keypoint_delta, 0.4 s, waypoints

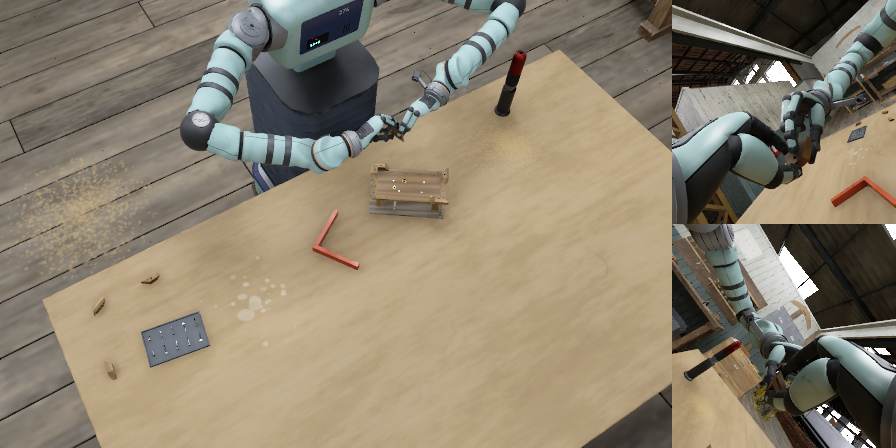R 142 1239 1017, 74 62 28, 49 -77 41, 9, tips 13 24 104, 13 54 105, 6 38 53. L 161 1240 1013, -52 71 -48, 31 68 66, 5, tips 12 -27 104, 14 -52 105, 6 -38 53. Base. Camera 1492, 0 86 52, 100 0 0

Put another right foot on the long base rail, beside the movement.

R498498498497504498503496502t500497500i500505500m500499508 L500500500498497497501504503t501491497i501510497m500500500 B500500500
